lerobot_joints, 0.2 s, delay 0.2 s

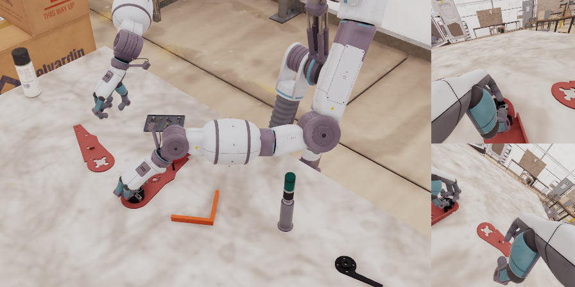R joints 60 70 -73 114 34 -54 64, 619 -363 884, 0 0 -100, 100 -7 0, 26, tips 24 26 133, 25 91 135, 8 54 93. L joints 43 9 -43 80 14 -55 51, 757 -106 781, 3 -37 -93, -100 -1 -2, 8, tips 24 -37 132, 26 -78 135, 9 -54 87. Torso joints 544. Base. Camera 1337 900 1970, -52 -54 -66, -70 71 -3
{"right_j1.pos": 60.5, "right_j2.pos": 70.0, "right_j3.pos": -73.0, "right_j4.pos": 113.7, "right_j5.pos": 34.1, "right_j6.pos": -53.7, "right_j7.pos": 63.6, "right_grip.pos": 22, "right_thumb_x.pos": 24.0, "right_thumb_y.pos": 25.7, "right_thumb_z.pos": 133.3, "right_index_x.pos": 24.7, "right_index_y.pos": 90.6, "right_index_z.pos": 135.3, "right_middle_x.pos": 8.3, "right_middle_y.pos": 54.4, "right_middle_z.pos": 92.8, "left_j1.pos": 42.5, "left_j2.pos": 9.4, "left_j3.pos": -43.2, "left_j4.pos": 79.8, "left_j5.pos": 14.4, "left_j6.pos": -54.8, "left_j7.pos": 50.7, "left_grip.pos": 7, "left_thumb_x.pos": 23.8, "left_thumb_y.pos": -37.4, "left_thumb_z.pos": 132.1, "left_index_x.pos": 26.1, "left_index_y.pos": -78.5, "left_index_z.pos": 135.3, "left_middle_x.pos": 8.7, "left_middle_y.pos": -53.8, "left_middle_z.pos": 86.9, "t1.pos": 544.1, "forward.pos": 0.0, "left.pos": 0.0, "turn_left.pos": 0.0}

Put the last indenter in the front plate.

{"right_j1.pos": 60.5, "right_j2.pos": 70.0, "right_j3.pos": -73.0, "right_j4.pos": 113.7, "right_j5.pos": 34.1, "right_j6.pos": -53.7, "right_j7.pos": 63.5, "right_grip.pos": 22, "right_thumb_x.pos": 24.0, "right_thumb_y.pos": 25.5, "right_thumb_z.pos": 133.3, "right_index_x.pos": 24.6, "right_index_y.pos": 90.1, "right_index_z.pos": 135.8, "right_middle_x.pos": 8.0, "right_middle_y.pos": 54.7, "right_middle_z.pos": 93.1, "left_j1.pos": 42.5, "left_j2.pos": 9.4, "left_j3.pos": -43.1, "left_j4.pos": 80.4, "left_j5.pos": 14.2, "left_j6.pos": -55.3, "left_j7.pos": 50.8, "left_grip.pos": 11, "left_thumb_x.pos": 24.8, "left_thumb_y.pos": -32.9, "left_thumb_z.pos": 134.1, "left_index_x.pos": 26.0, "left_index_y.pos": -78.7, "left_index_z.pos": 135.3, "left_middle_x.pos": 8.7, "left_middle_y.pos": -54.8, "left_middle_z.pos": 91.8, "t1.pos": 543.9, "forward.pos": 0.0, "left.pos": -0.1, "turn_left.pos": 0.0}
